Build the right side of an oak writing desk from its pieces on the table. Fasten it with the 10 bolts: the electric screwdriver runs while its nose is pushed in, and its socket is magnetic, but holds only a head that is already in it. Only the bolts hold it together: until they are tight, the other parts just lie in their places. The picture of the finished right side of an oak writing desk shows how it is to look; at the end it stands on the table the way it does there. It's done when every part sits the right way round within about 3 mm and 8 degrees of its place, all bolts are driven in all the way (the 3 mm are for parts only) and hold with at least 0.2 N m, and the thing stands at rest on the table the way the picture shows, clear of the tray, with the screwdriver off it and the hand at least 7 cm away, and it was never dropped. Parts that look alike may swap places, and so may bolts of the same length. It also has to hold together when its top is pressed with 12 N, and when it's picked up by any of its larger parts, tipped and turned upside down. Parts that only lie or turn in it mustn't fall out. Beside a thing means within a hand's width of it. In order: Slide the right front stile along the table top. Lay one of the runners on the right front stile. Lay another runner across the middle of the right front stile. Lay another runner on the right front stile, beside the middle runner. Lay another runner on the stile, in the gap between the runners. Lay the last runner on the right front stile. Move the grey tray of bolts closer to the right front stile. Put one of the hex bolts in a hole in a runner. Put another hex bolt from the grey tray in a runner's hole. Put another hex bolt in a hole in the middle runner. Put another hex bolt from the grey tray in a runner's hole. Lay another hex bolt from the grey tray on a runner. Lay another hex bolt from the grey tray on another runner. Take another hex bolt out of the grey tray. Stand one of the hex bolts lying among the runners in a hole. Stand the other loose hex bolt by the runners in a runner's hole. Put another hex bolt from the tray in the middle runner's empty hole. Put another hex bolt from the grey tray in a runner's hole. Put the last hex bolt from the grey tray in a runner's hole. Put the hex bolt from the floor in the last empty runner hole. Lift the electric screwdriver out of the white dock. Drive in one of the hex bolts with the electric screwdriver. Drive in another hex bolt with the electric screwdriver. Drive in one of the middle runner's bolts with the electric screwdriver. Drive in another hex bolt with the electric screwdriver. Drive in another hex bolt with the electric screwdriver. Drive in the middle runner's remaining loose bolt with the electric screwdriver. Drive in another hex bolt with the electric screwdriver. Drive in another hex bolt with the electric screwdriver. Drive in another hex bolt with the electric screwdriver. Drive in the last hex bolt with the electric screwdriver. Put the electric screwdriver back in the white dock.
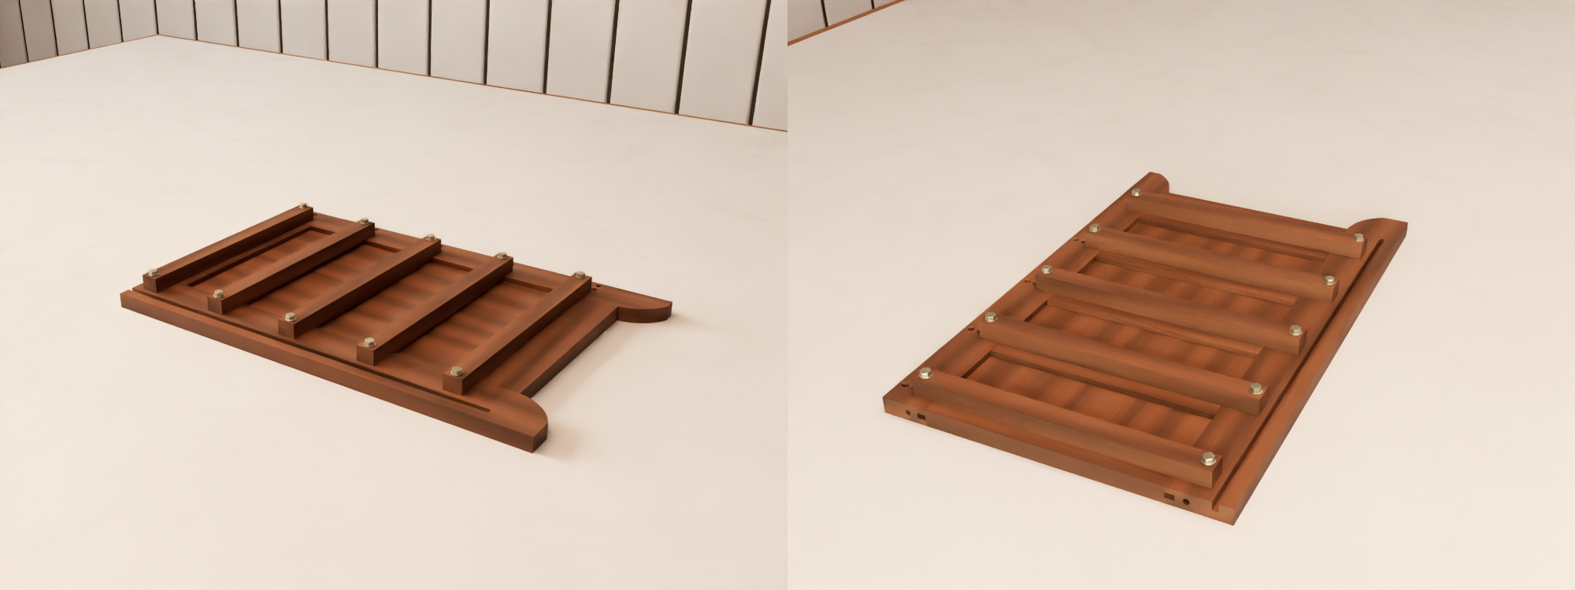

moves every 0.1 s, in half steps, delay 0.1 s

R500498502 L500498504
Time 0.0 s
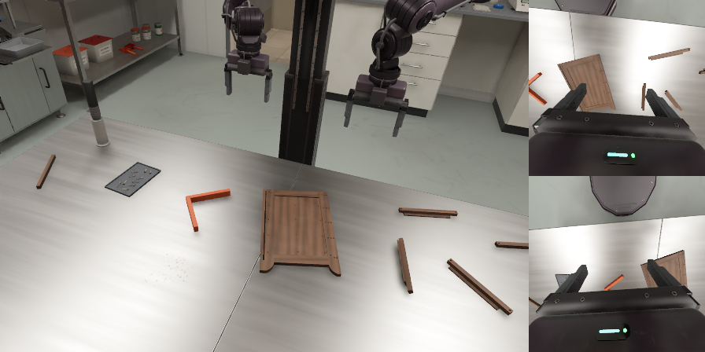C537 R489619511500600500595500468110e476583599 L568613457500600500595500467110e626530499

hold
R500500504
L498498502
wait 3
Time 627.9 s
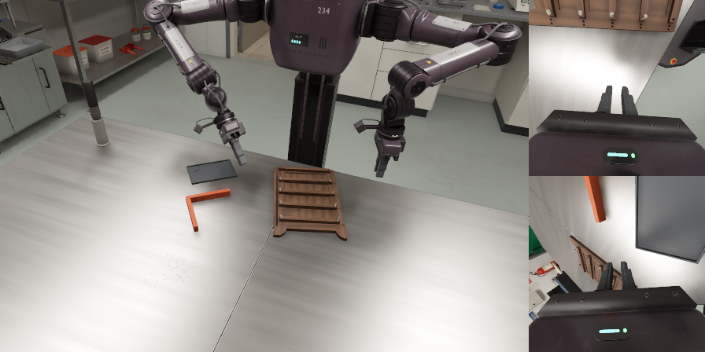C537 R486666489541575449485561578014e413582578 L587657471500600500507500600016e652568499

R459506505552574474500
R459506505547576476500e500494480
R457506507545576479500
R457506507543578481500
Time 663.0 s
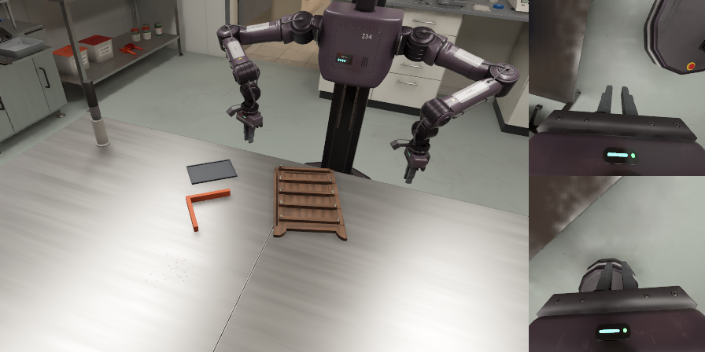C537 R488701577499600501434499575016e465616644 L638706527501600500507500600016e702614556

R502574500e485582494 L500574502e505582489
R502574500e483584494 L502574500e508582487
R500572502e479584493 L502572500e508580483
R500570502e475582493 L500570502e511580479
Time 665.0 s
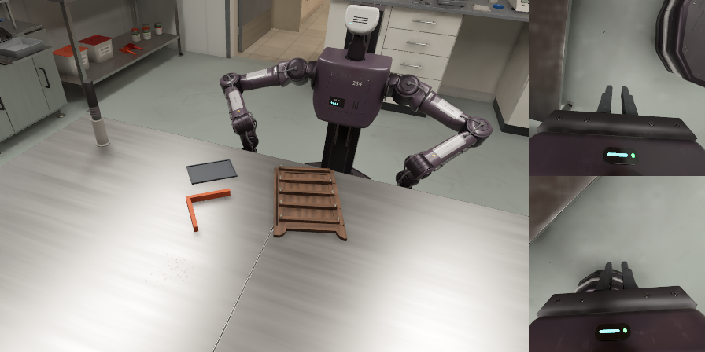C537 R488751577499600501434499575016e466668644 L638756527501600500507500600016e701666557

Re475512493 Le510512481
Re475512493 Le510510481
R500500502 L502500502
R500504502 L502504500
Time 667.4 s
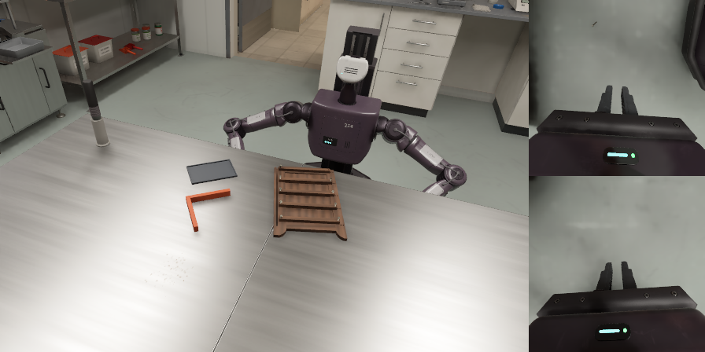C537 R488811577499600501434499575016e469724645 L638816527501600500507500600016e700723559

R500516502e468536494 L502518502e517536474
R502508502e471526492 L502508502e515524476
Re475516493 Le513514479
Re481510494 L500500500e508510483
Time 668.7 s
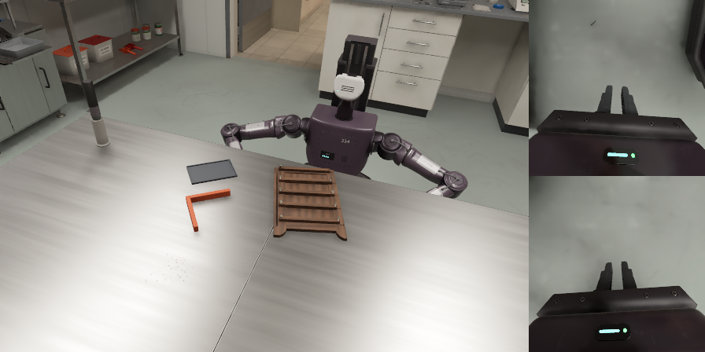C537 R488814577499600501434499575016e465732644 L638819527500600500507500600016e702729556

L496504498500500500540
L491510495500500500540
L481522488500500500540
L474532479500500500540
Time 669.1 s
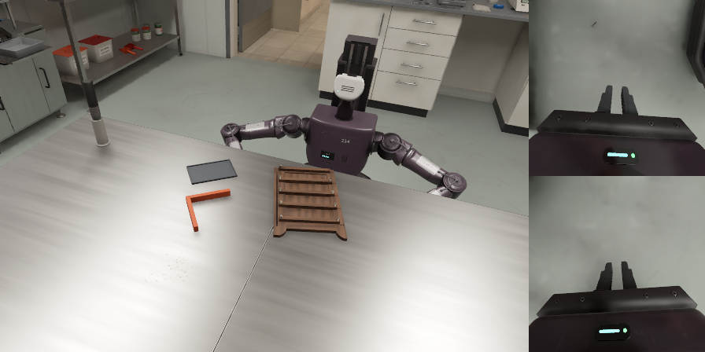C537 R488814577499600500434499575016e465732644 L637821526500600500507500600017e701730555

L465544471500500500536
L458554465
L453560460
L451562458
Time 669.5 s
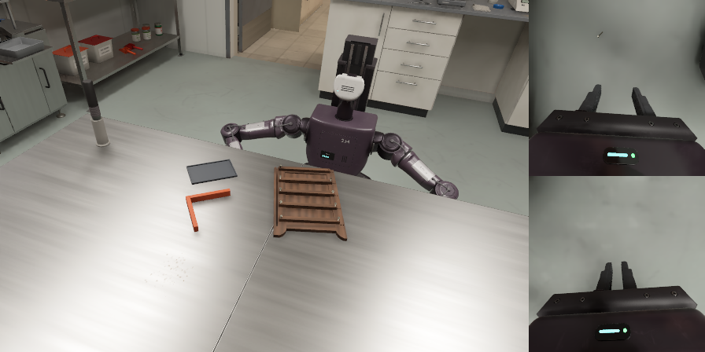C537 R488814577499600501434499575016e465732644 L629832519501600501507499600061e692737549

L451560460
L454556462
L462548469
L469538476
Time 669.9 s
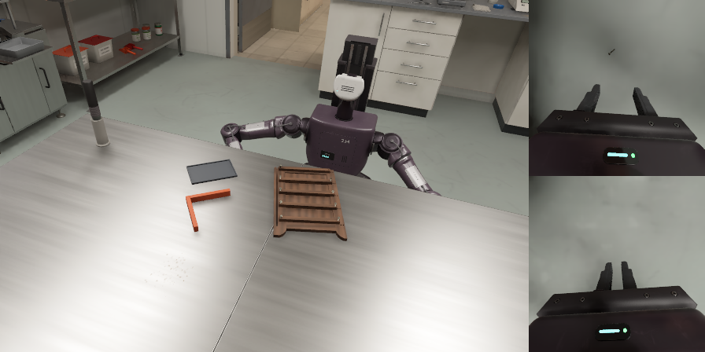C537 R488814577499600501434499575016e465732644 L618845510501600501507499600061e678745543

L478526483
L485516490
L493508495
hold
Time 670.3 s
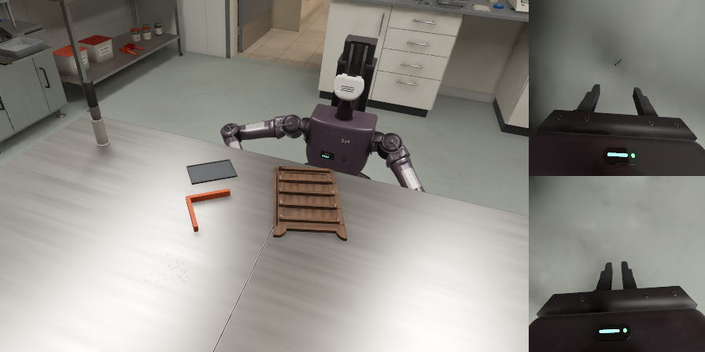C537 R488814577499600500434499575016e465732644 L614850507501600500507500600061e671749541

hold
hold
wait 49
L500500500500498500460
L500502500500488500460
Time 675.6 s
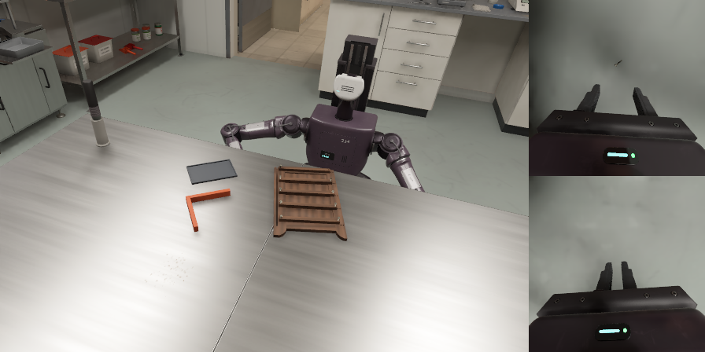C537 R488814577499600500434499575016e465732644 L614850507500600500507500600061e670749541

L498504500502474502460
L496506501502456502500
L492508503502438500462
L488510502502424500500
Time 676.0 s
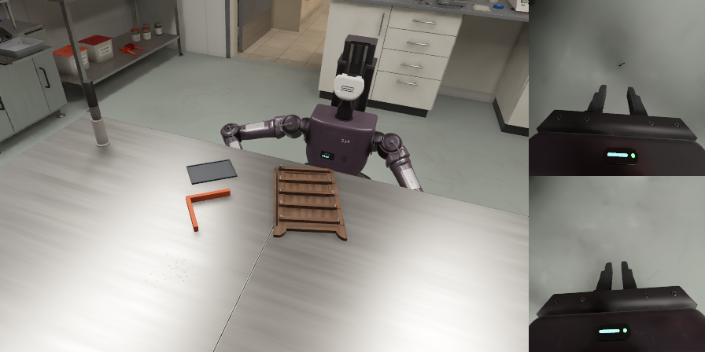C537 R488814577499600500434499575016e465732644 L613852507500600501481499598031e670750542

L488512502504416502500
L488514502504412500500
L488514502504410499500
L487514504504410499500
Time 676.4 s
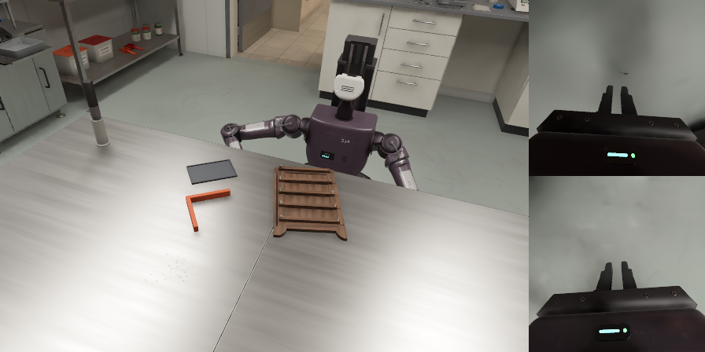C537 R488814577499600500434499575016e465732644 L610855508498600504420496560014e666756545

L488514502504410500500
L486514502506410499500
L488514502506410499500
L488514502506412497500
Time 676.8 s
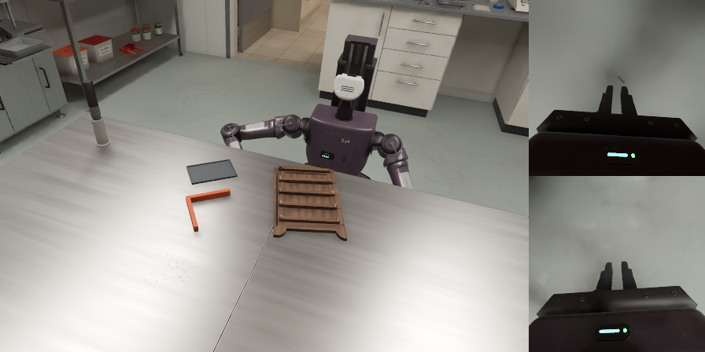C537 R488814577499600500434499575016e465732644 L607858508496600506400496503014e664760547

L490514503506418497500
L488512502506428497500
L492508501504444499500
L494504501502464498500
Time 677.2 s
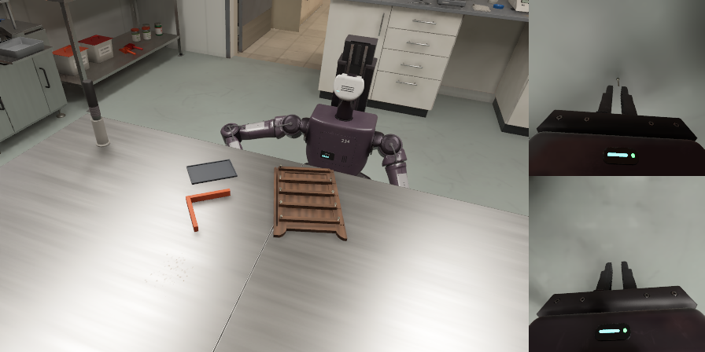C537 R488814577499600500434499575016e465732644 L605861508494600508415499447014e660765549

L498502502502480498500
hold
hold
hold
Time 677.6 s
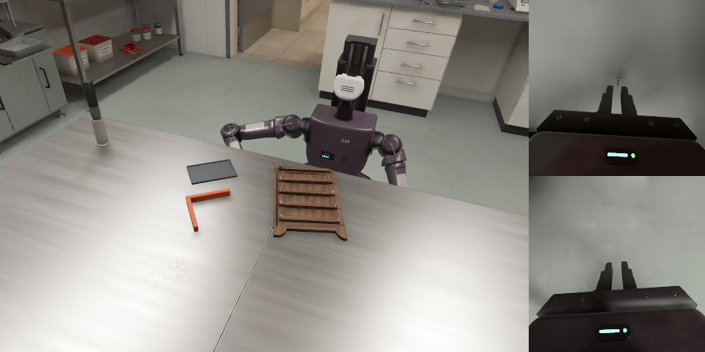C537 R488814577499600500434499575016e465732644 L604862509494599509423501436014e659766550

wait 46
L502502496
L505508493498500502500
L507518489
L512526485
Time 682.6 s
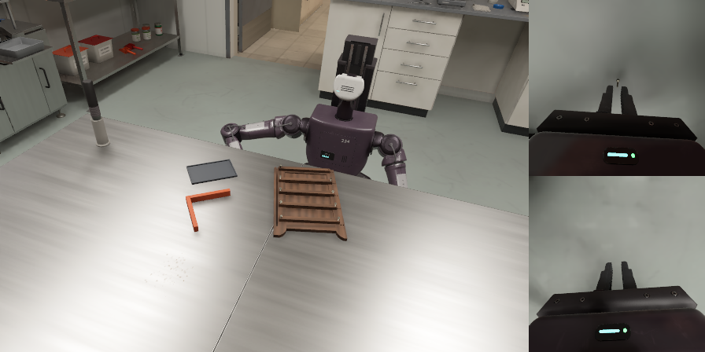C537 R488814577499600500434499575016e465732644 L605863508494599508423500437014e658766550

L510524487
L507518491
L502512496
L500508500
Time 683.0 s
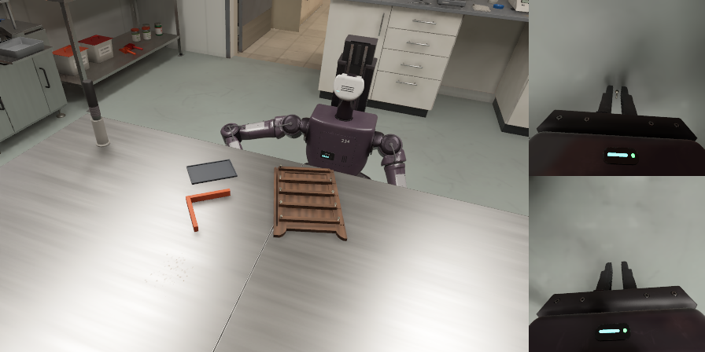C537 R488814577499600500434499575016e465732644 L607868505493599508423500437014e656766550

hold
L500502500500500500486
hold
hold
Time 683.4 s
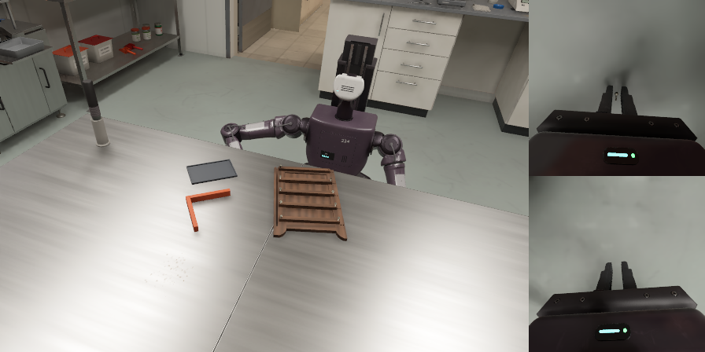C537 R488814577499600500434499575016e465732644 L607869505494599508423500437014e655766550

hold
hold
L500502502
hold
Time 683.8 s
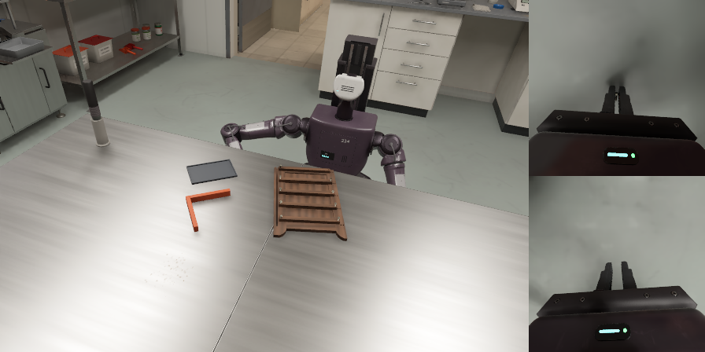C537 R488814577499600500434499575016e465732644 L607869505494599508423500437006e655766549

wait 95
L502500502
L502494502
L504482502500504500500
L505468505498510502500
L509458509498524502500
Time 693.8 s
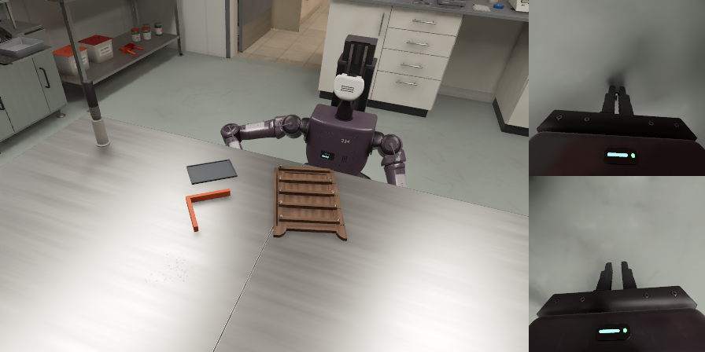C537 R488814577499600501434499575016e465732644 L607866505494600508421500438006e659765550

L516448516498540502500
L522440521496558503500
L531442526494574503500
L535442529494584503500
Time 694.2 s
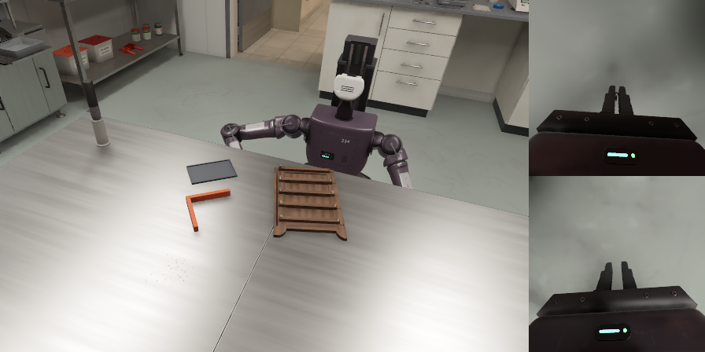C537 R488814577499600500434499575016e465732644 L610856509494600507407497463006e667762550

L536442531494586501500
L536442531494586501500
L535442530496588501500e549444492
L535442530496588501500e546434488
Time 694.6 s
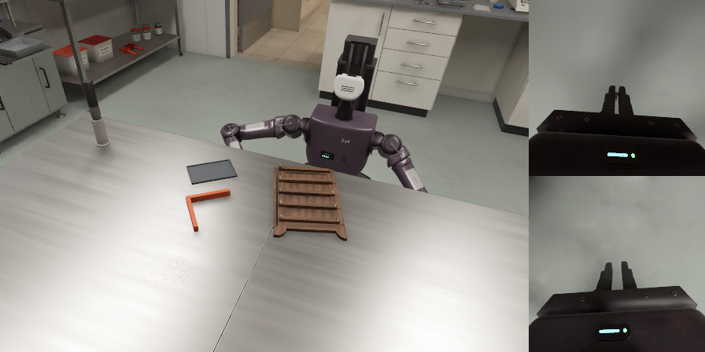C537 R488814577499600500434499575016e465732644 L618843515496600504404495528006e681754550

L535440529496588500500e543436495
L535440527496586500500e538442501
L537440525496586500500e538442505
L535448525498580500500
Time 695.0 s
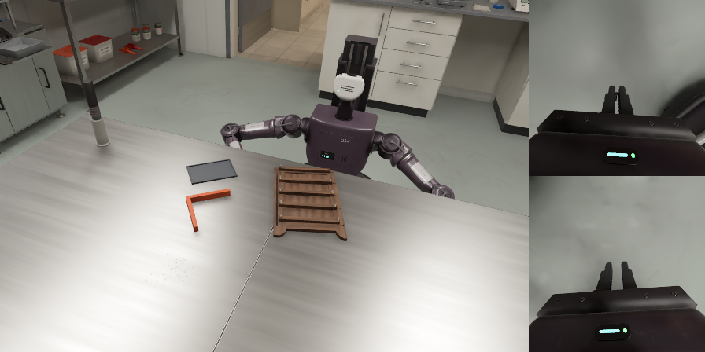C537 R488814577499600500434499575016e465732644 L626830521498600502443497582006e691740549

L530456522498566500500e527462511
Re498496498 L522468517498550498500
L513478510500532498500
L507488505500518500500
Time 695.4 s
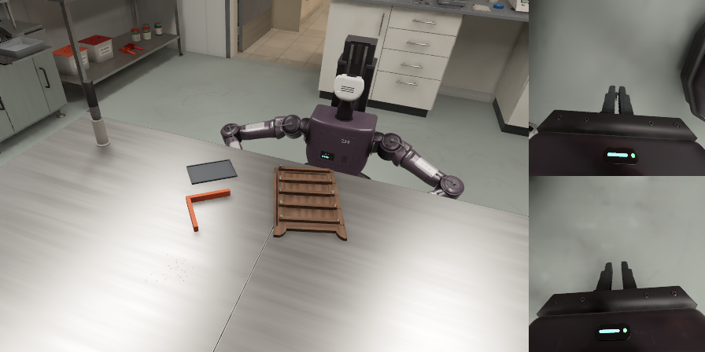C537 R488814577499600501434499575016e465731644 L632821526500600500490500600006e698731552

hold
hold
hold
hold
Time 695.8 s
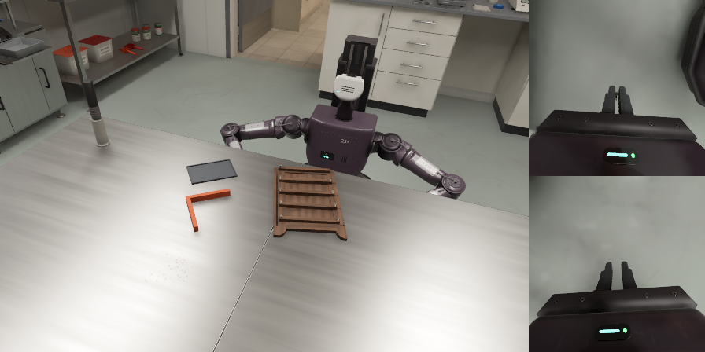C537 R488814577499600501434499575016e465731644 L633819527500600501498499600006e699730553

hold
R500496500 L500496502
R500490500 L500490502
R500484500e500484498 L500484500e496484498
R500478502 L502478500
R500472502e500470498 L500472500e496472500
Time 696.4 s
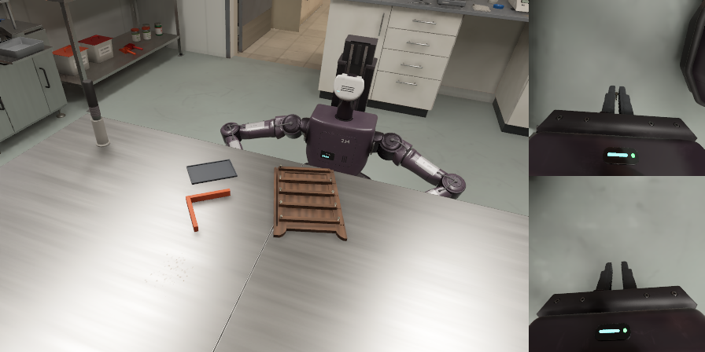C537 R488812577499600500434499575016e465730644 L633817527500600501498499600006e699729553

R500466500e500464498 L500466500e496464498
R500458500e502458498 L500458500e496456498
R502456502e502456498 L502456502e498456500
R502448500e500450498 L500450500e498452500
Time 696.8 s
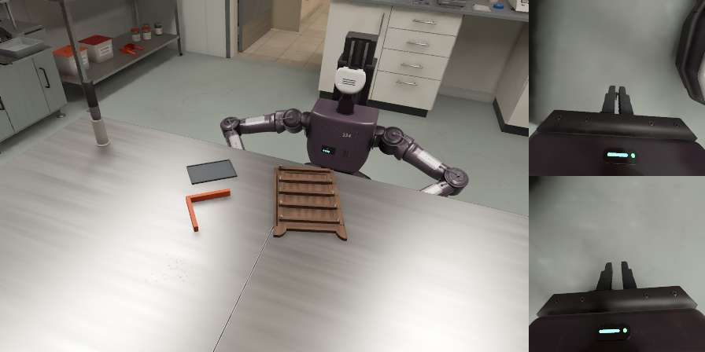C537 R488805577499600501434499575016e465722644 L633810527500600501498499600006e699721553

R500444500e502446498 L500444500e496446500
R500440500e502442498 L500440500e496440500
R500434500e502436498 L500436502e496436500
R500430500e504432499 L500432500e496432501
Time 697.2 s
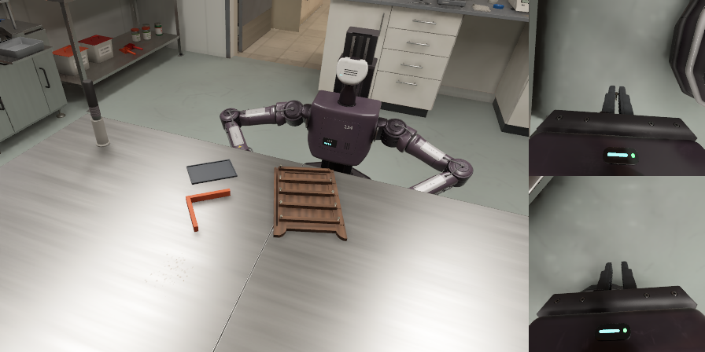C537 R488791577499600500434499575016e465706644 L633796527499600500498500600006e699705552

R500430502e506430501 L502428500e496430503
R500428502e508426501 L500426500e493426505
R500424500e510424499 L500424500e491424505
R500422500e512424499 L500424500e491422507
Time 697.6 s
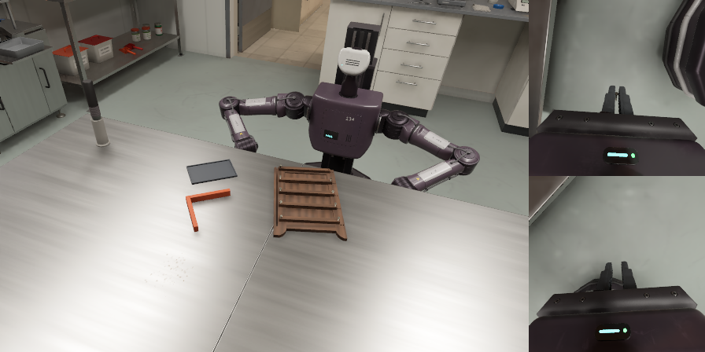C537 R488777577499600500434499575016e464694644 L633782527499600500498500600006e699693552

R502422500e512422499 L500422502e491422509
R502422500e514422500 L500422502e491422509
R500422500e514422500 L500422500e491422509
R500422500e516422500 L500424500e491422509
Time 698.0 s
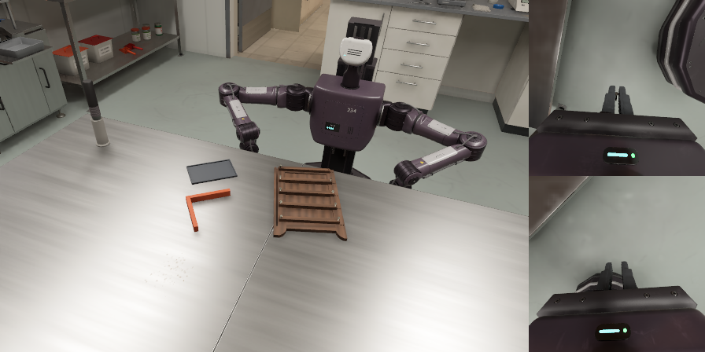C537 R488760577499600500434499575016e463677644 L633765527499600500498500600006e699676551

R500424500e516424500 L500426500e491424509
R498406504e516410502 L502416500e493422511
R495376505e513382506 L504404500e493410505
R493386505e510386503 L502422502e495420495
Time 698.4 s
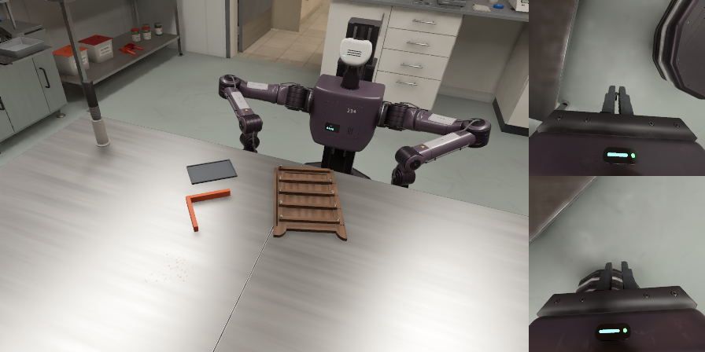C537 R489749577500600501433499575016e464666644 L633750527499600501498499600006e699661553

R496420503e504416499 L500440500e495434491
R498438500e499434492 L498440498e497438490
R500446500e497442492 L500444500500500500500e499444490
R500450502e495446491 L502450502e499448488
